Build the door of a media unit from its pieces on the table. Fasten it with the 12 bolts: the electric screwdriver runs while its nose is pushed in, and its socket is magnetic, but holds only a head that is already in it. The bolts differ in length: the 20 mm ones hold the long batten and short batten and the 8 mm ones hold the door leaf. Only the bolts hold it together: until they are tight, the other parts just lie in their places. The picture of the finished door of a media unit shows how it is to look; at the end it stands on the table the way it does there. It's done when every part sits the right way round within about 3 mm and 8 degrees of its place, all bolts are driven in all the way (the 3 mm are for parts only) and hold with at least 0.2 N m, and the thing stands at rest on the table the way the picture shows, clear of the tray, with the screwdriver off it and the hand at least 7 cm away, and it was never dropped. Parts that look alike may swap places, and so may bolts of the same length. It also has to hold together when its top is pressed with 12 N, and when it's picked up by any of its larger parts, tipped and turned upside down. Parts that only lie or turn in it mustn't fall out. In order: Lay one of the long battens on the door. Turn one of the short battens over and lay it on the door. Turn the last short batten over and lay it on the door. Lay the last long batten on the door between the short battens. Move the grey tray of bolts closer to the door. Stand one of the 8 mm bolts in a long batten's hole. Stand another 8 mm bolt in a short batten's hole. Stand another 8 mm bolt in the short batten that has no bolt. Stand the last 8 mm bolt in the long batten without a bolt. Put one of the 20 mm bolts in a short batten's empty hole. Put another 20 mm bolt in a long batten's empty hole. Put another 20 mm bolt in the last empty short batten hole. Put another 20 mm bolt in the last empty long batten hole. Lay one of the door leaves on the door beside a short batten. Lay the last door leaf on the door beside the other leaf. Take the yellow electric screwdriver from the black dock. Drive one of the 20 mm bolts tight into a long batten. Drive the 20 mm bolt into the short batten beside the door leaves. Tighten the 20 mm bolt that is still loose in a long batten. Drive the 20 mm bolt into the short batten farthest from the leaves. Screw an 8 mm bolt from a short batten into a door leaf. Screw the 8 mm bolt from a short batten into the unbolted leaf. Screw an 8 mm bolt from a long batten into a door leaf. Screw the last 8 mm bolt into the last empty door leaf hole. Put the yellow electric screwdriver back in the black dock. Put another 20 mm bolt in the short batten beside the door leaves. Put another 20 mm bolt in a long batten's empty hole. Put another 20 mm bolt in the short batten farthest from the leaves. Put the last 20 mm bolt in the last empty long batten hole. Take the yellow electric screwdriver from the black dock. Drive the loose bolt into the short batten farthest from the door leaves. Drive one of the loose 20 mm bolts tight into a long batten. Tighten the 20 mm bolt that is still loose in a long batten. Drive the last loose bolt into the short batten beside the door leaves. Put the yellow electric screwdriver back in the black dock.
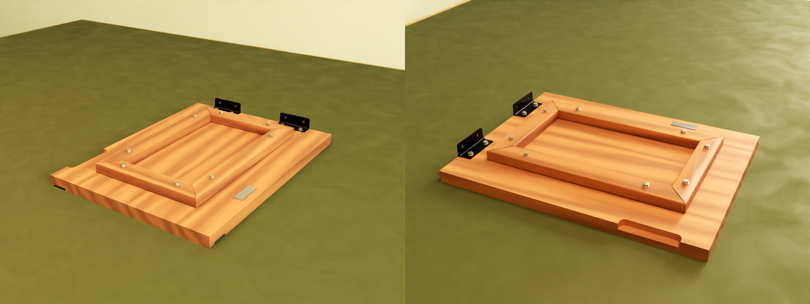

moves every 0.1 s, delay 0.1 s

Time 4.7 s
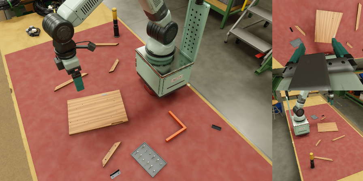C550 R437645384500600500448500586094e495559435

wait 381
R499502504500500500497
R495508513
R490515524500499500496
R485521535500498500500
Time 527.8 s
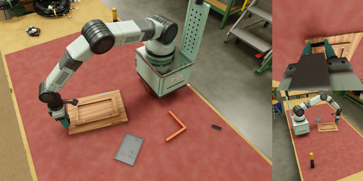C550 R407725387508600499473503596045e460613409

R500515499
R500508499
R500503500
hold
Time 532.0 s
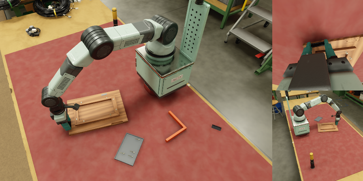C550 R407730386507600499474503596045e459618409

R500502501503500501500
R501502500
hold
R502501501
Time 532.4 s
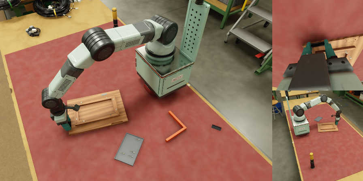C550 R407730386506600502474500596045e460618407

R503501501
R503502501
hold
R502502500
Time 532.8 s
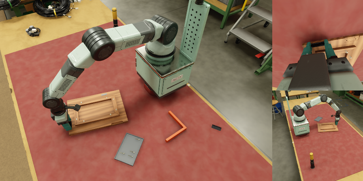C550 R407730386506600502473500596045e461618407

hold
R501502500
hold
R500501500
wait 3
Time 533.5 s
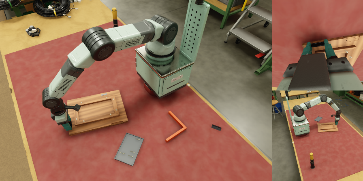C550 R407730386506600502474500596045e461618407

Re489496515
hold
hold
hold
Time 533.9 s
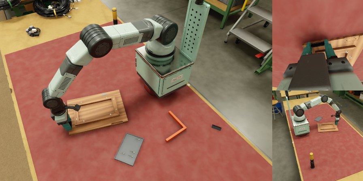C550 R407730386506600502474500596045e458617411

hold
hold
hold
hold
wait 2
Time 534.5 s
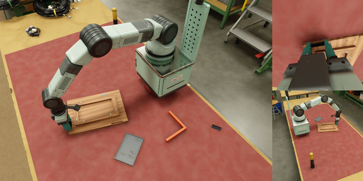C550 R407730386506600502474500596045e458617411

hold
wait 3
R500501500500500500514
R500501500500500500512
hold
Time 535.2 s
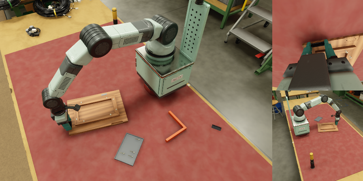C550 R407730386506600502474500596047e458617411

hold
R500498500
R501493500
R501487500500500501500
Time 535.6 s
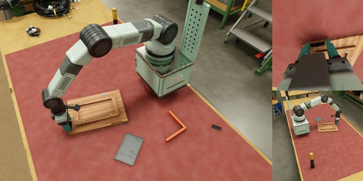C550 R408730387506600502474500596057e458616411

R501483500499500503500
R500482500499500504505
R501483501499500504500
R501487501499500503500
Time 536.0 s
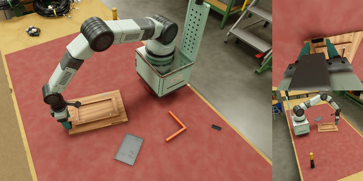C550 R408722387501600501474500596062e461608411

R500493500
R500498500500500501500
hold
R500500500
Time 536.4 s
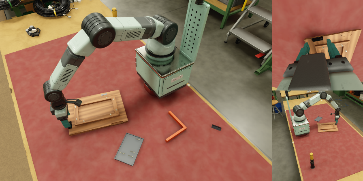C550 R408721387499600500474500596062e462606411

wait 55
Re503501496
Re508504488
Re512506482
Re514508480
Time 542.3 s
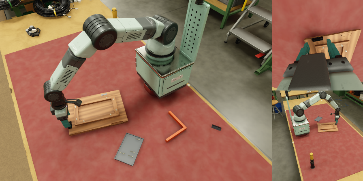C550 R408721387499600500474500596062e463607409

Re514510480
Re514511480
Re515513480
R502500500e515514481
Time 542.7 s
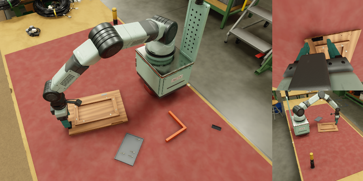C550 R408721387499600500474500596062e471612399

R511500497500499500500
R523499493500497501500
R536500488499496502500
R545502486499495503500
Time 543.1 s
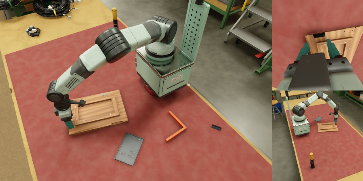C550 R417721384498600499470500596062e479609394

R551502487499494503500
R553501488500494503500
R551501487500494503500
R549501486499494503500
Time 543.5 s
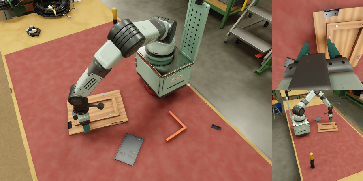C550 R438721379493600498462499593062e492600391

R549501486499494502500
R551500486499494502500
R551498486499494502500e531486497
R552497485498493503500
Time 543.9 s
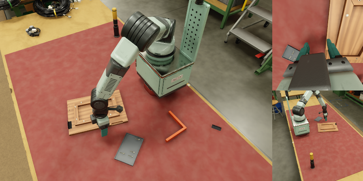C550 R459721373490599495454500589062e504593390

R549498485498494503500
R549500484499494502500
R551501486499494502500
R551501489498494502500
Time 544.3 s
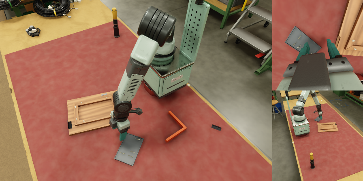C550 R480721367487599492446500584062e516589390

R552501491498494502500
R553500490498493503500
R553501490498493503500
R551501492498493502500
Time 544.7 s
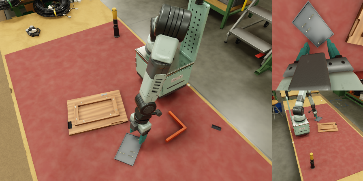C550 R502721363484598488439500579062e529587390

R551500496498493502500
R552500498498493503500
R551499499498493503500
R551500500498493502500
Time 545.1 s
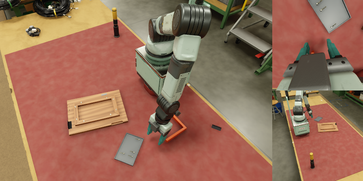C550 R521721362482597483432500573062e540586392

R550500502497493502500e533499510
R549500506497493502500e529499511
R552499508497493503500e530499513
R553498509497492503500
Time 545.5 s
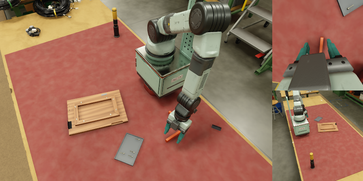C550 R545721364480595477424500565062e558586397

R551499509497492502500
R551501510497492502500
R551502511497492502500e537505520
R551501512497492502500
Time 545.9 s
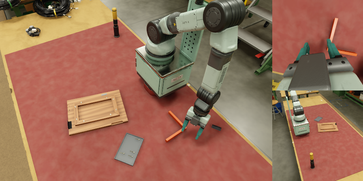C550 R566721368480593470417500556062e573587405

R551500513497493502500
R551500514497493502500
R549502513497493502500e516507508
R543505510497493501500e512511502
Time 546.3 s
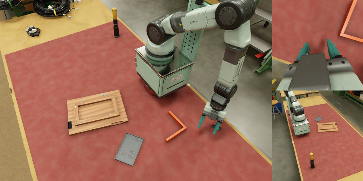C550 R587721374481591464412499547062e583589411

R527511505498496501500e507514495
R513515502
R504512500
hold
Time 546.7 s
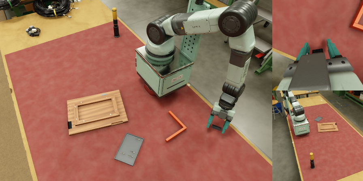C550 R595726375481591462410499544062e585595409

hold
hold
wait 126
R500500500500499500503
R502495502
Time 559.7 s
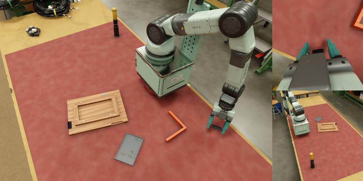C550 R595726375481591462410499543062e586595409

R505491506500500500496
R511495514e497497500
R514502520e501504498
R512507517
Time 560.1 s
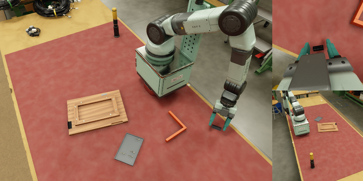C550 R598724379481591462410499543058e585593410

R509509511e504509497
R505511505
R501512501
R500513499
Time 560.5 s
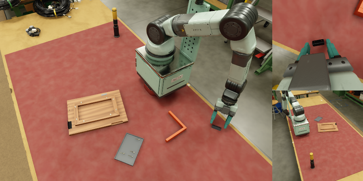C550 R601728383481591462410499543058e587597409

R501511499
R501507500
hold
hold
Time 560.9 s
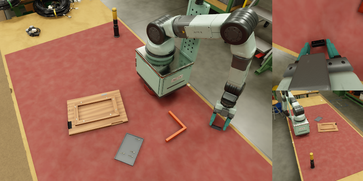C550 R601732383481591462410499543058e588601408

R500500500
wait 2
R499501500
hold
R499502500
hold
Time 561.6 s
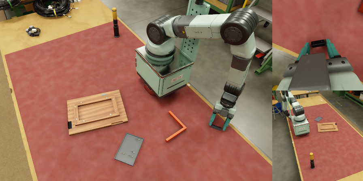C550 R601733383481591462410499543058e588601407

R500502500
R500501500500500500460
R500501500500499500460
R500501500500500500460
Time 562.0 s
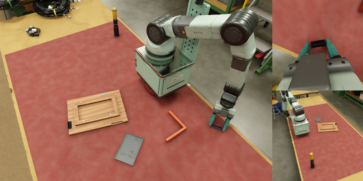C550 R601733383482591462410500543046e589602407

R500501500500500500460
R500501500500500500490
R500501500500500500490
R500501500500500500490
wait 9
Re488504486
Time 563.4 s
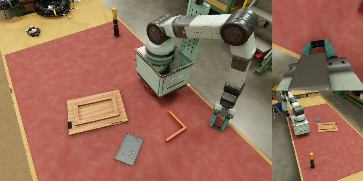C550 R601733383482590462410500543046e589602407

hold
hold
hold
R500499500
R499490499500500499500
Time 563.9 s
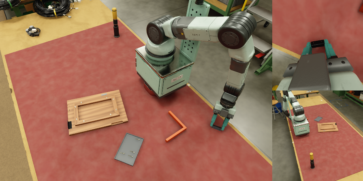C550 R601733383482591462410500543046e586602404

R500481496501501497500
R504481486504504492500
R507488475507508487500
R509494464510512481500
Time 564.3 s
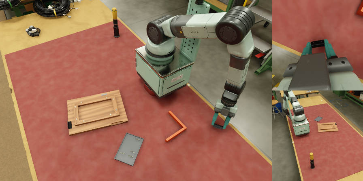C550 R601727381485592464411503545046e581597403

R509497457511514476500
R505496454511515475500
R499495455510514476500
R490493456510513476500
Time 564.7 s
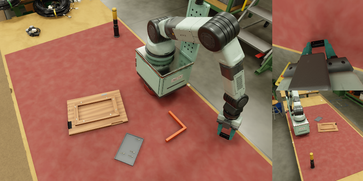C550 R604725362512597481427522565046e555599387

R483492457511512476500
R476493460511511478500
R471494463511510480500
R467496467512509481500
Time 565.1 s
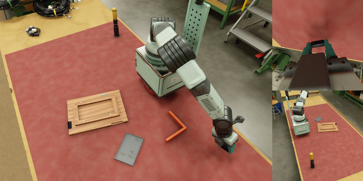C550 R597722346540591491448530580046e515617377

R465497473512508482500
R459500480511507485500
R454503485511506486500
R453504491512505488500e459541521
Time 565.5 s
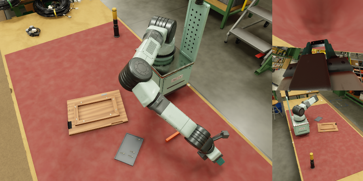C550 R583721336558582499463527589046e493635381

R453504496512504489500
R450505499512504490500
R449507503512503491500
R449507506513502492500
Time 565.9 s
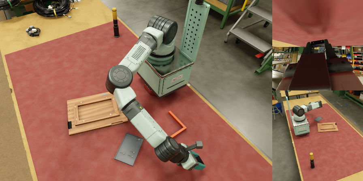C550 R560723333572569509474515595046e475654392

R453507508512502492500
R457507508510502493500
R466506506507501494500
R480507503504500497500
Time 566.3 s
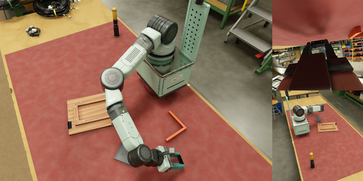C550 R543726336579560516477504597046e470660397

R491510502502500498500
R498511501
R499511500501500500500
R500507500e504500496
